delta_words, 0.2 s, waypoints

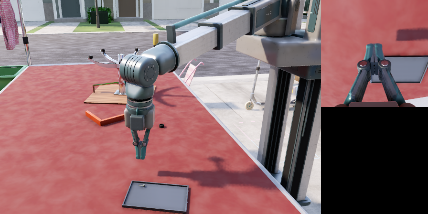R -52 393 673, -1 100 3, 99 1 -12, 0. Base. Camera 456, 0 36 93, 100 0 0

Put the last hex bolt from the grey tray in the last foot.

R right 9 down 19 near 46 tipnear 1 cw 1
